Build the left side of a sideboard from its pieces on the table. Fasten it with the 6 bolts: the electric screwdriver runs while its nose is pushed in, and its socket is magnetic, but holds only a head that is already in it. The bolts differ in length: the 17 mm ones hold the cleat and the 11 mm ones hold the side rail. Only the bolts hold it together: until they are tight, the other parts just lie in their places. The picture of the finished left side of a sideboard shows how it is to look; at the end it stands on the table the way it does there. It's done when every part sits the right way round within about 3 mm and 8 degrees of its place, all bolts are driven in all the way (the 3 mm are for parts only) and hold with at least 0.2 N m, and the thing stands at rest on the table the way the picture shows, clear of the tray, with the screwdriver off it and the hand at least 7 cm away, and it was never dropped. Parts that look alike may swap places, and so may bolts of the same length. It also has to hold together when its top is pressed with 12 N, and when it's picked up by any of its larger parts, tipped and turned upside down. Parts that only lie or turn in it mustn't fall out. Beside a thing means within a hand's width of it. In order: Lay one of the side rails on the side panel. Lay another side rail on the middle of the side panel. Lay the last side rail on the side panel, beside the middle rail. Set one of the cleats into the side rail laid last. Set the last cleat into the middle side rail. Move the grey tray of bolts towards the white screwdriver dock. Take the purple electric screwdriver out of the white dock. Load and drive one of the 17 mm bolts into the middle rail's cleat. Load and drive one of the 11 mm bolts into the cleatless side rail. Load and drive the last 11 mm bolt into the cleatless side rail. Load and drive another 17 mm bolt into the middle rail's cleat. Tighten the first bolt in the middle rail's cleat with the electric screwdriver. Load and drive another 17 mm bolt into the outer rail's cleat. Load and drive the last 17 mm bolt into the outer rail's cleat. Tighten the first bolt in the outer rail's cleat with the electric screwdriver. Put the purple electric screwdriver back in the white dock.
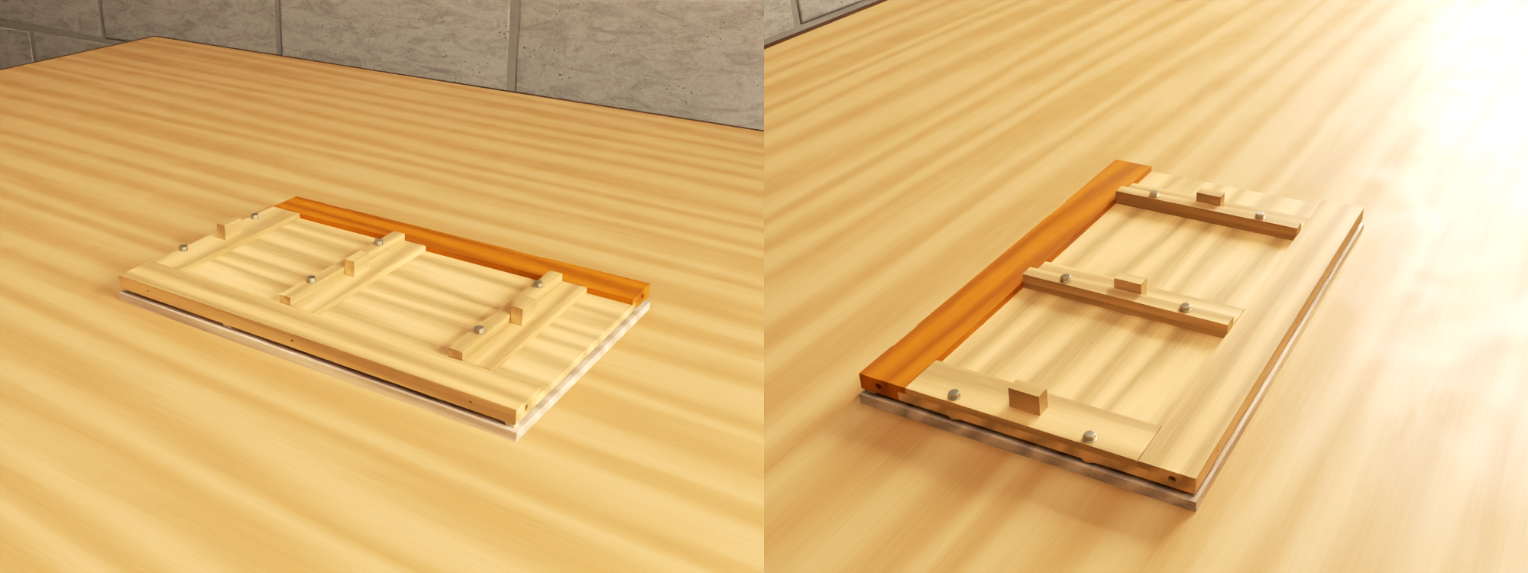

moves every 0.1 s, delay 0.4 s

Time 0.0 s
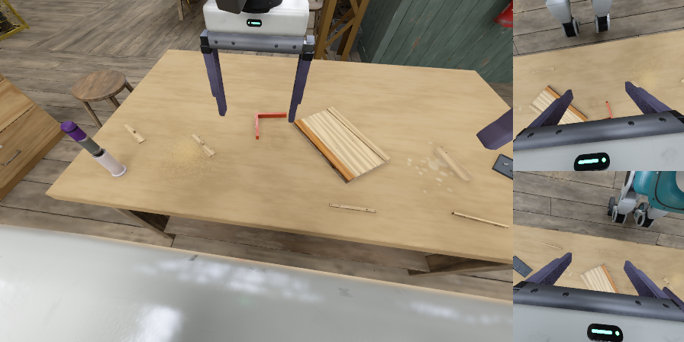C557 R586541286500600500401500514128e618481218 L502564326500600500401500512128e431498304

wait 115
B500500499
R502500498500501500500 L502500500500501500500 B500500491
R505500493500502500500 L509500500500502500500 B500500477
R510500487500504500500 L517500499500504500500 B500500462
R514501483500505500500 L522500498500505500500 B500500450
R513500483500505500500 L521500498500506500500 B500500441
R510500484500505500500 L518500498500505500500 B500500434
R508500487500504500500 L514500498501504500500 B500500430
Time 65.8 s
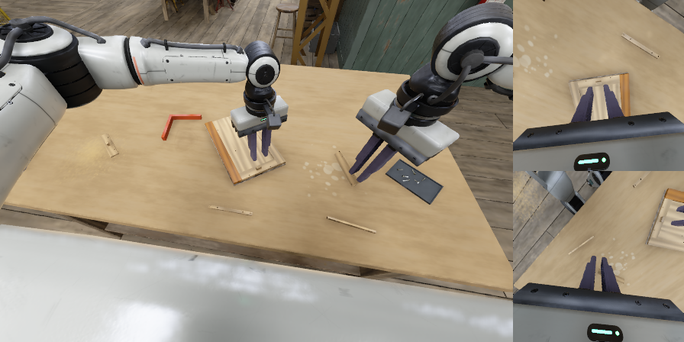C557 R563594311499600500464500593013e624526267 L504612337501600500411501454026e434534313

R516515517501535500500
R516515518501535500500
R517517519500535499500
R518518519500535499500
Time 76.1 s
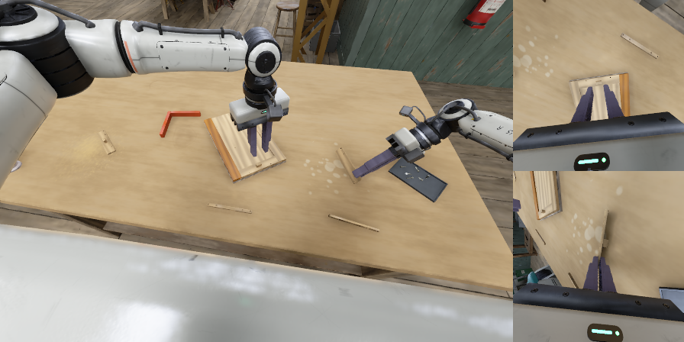C557 R583628330438577485575563518004e620551269 L504607337501600500411501454026e434530313

R495479500506495500500 L497497496496497495500
R490475500515486500500 L495496495494496493500
R482476500521480500500 L494495495492495491500
R474483500524477500500 L493494494490494489500
R467489499525475499500 L492493492489494488500
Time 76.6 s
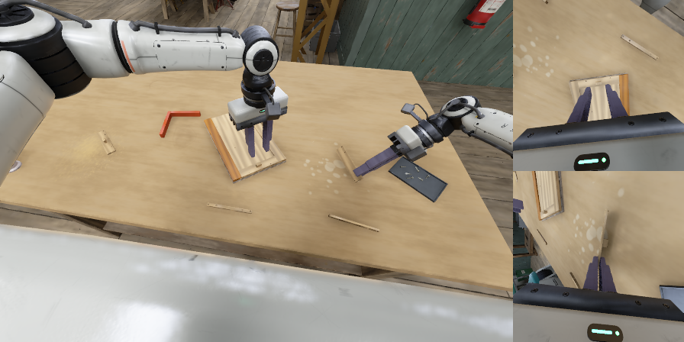C557 R582624330439578485575563519004e623549268 L503607336504600497412502453035e430531313

R462492498525475498500e505495494 L492493492488493488500
R459493498525474498500 L492493492487493488500
R460493499524474497500 L492493493486493488500
R460492499524474496500 L492493493486494488500e481510491
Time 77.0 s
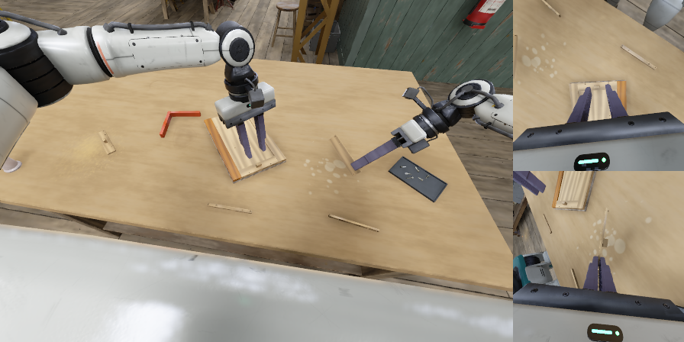C557 R573615330443582493562549561004e627545262 L500604334520597486417509445035e419535310

R460492499524474494500 L491493492485494488500
R460493499523474493500 L492494492485494489500
R461493498522473493500 L494497492485494490500
R462493498522473493500 L497498492486495490500
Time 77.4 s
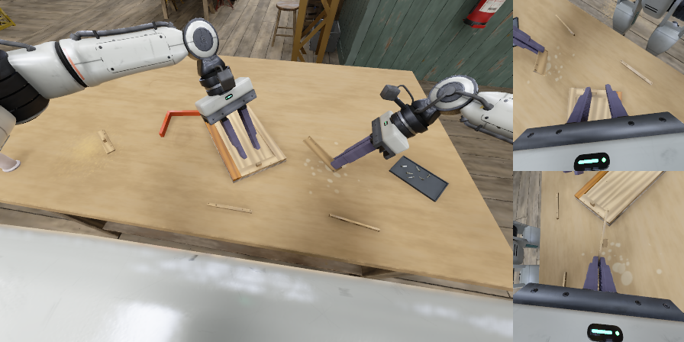C557 R555611330447585503532516593004e627543263 L497600330539587470426511434035e409540306

R461494499522473491500 L499498493487496490500
R461493499521474490500 L500500494487496492500
R461492499520474490500 L501501495489497493500
R464494499518476490500e477491523 L503502494491498494500
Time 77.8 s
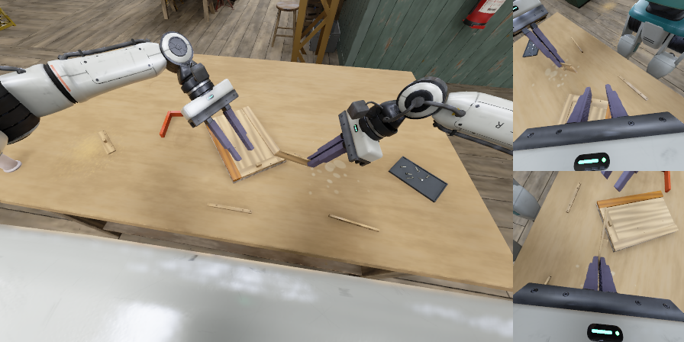C557 R537608329453587514490480597004e622542269 L494598327556570457434508425035e404547302

R469496499515480491500 L505502495492498495500
R476497499511485494500 L505503496495499497500
R483498499507490496500 L505503496
R490498500504495497500 L504502497
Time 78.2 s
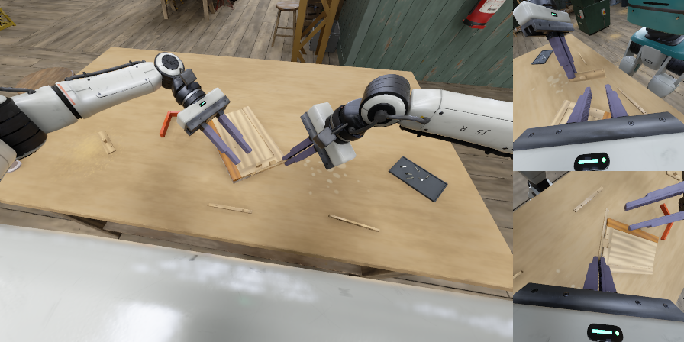C557 R520605329459588524449456574004e613539280 L494598324567554449438502421035e404553301

R496499500 L502501499
hold
hold
hold
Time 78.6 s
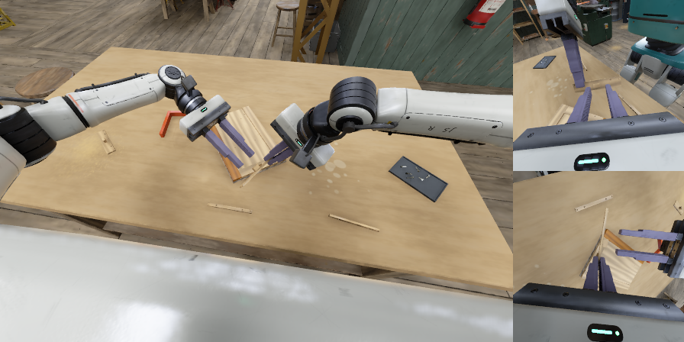C557 R510603328461587529432452554004e606537285 L496599322569548447439500420035e405555301

hold
hold
hold
hold
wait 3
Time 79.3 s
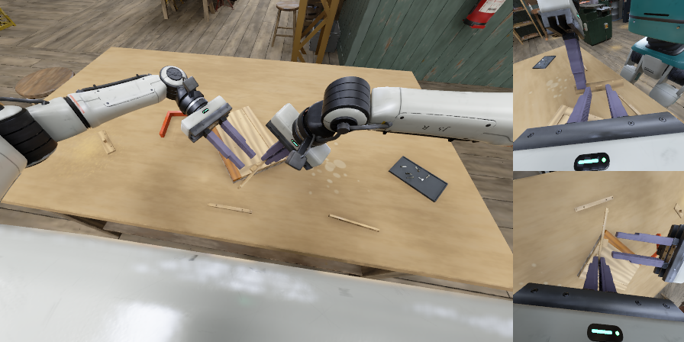C557 R509603328462588530431452554004e606537285 L496599322569549447439500420035e405555301

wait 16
L502502498
L505504495499499500500
L507505494
L507505495
L506504495
L505504495
L504503497
L502501498
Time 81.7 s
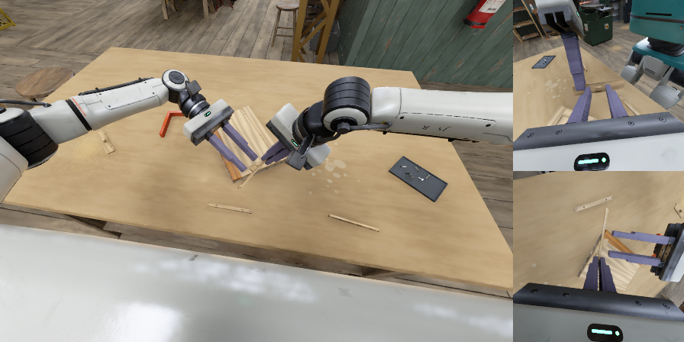C557 R509603328462588530431452554004e606537285 L499601321570548447440499420035e405556300

L501500499
hold
L500500500500500500465
hold
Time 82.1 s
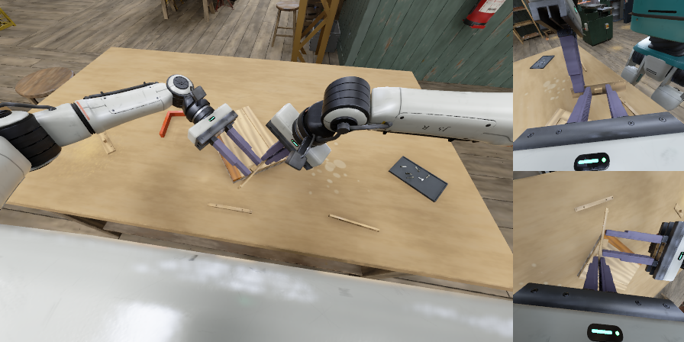C557 R509603328462588530431452554004e606537285 L501603319570548447440499420035e405557300

hold
hold
hold
hold
hold
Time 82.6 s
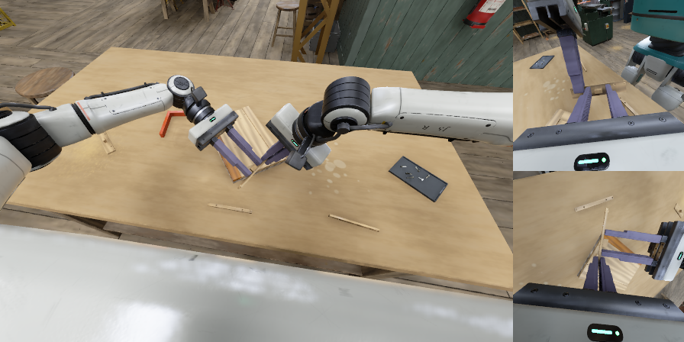C557 R509603328462588530431452554004e606537285 L501603319570548447440499420019e405557300

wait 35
R500500500500500500514
R500500500500500500513
hold
hold
R501498500
R503493498
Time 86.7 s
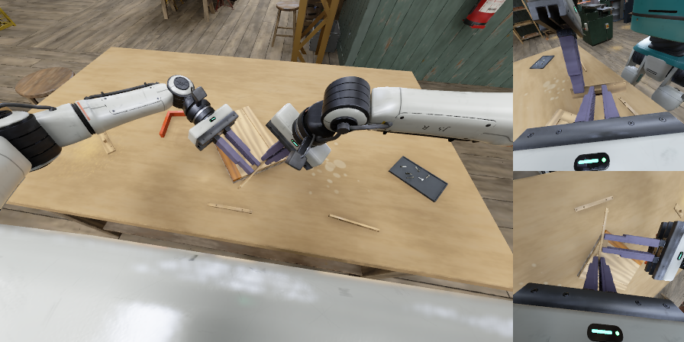C557 R509603328462588530431452554017e606537285 L501603319570548447440499420017e405557300

R507488495
R515483490498500498500
R524481487497500496500 L501500499
R533486484495500494500
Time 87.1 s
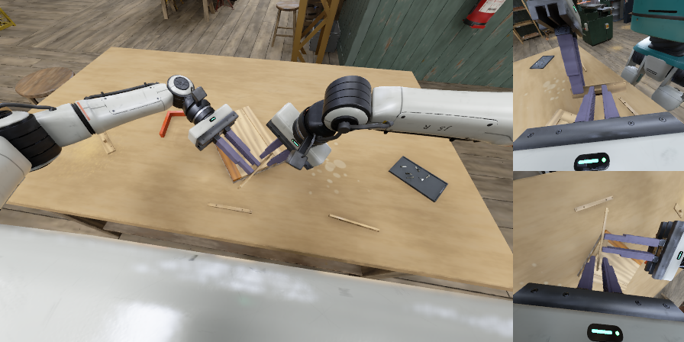C557 R510602328462588530431452554017e607537284 L501603319570548447440499420017e405557300

R540494482494500493500 L499499501
R543501484494500493500e520491480 L495497507502501502500
R543505485494500493500 L491496514506502504500
R542507484494499493500 L490501524513504508500
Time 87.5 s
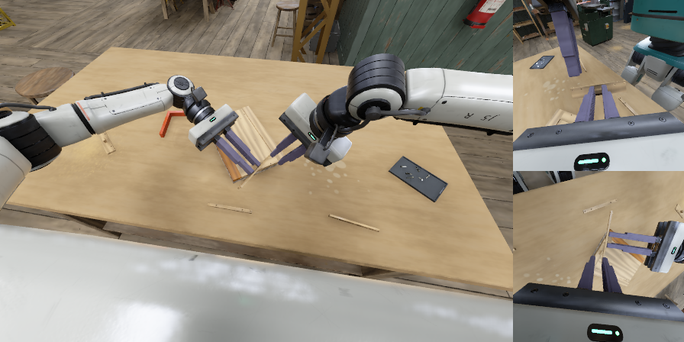C556 R520595323467591526429458556017e613532279 L501603318570548447440499420017e405557300

R542506483494500492500 L490508534520506513500
R543504483494500492500 L490511541523507516500
R542504483494500493500 L490513545524508518500e524474516
R542505483494500493500e513498478 L492513547524510519500
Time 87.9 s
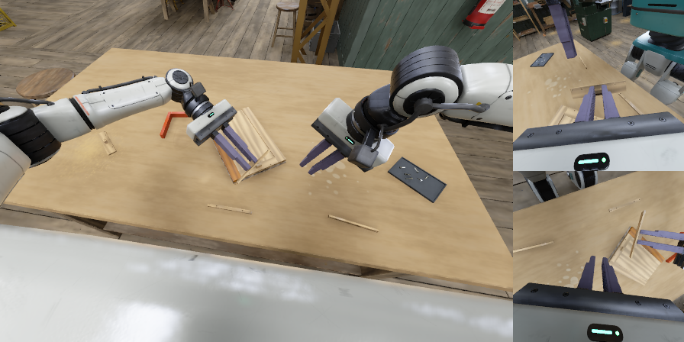C556 R539597316476595518425470558017e623530270 L498603325565558450437503422017e407554302

R542506483494500492500 L494512548523511519500
R539505484494500493500 L494512547522511519500
R536504486495500493500 L494513544521511519500
R532503489496500494500 L495514534518510517500
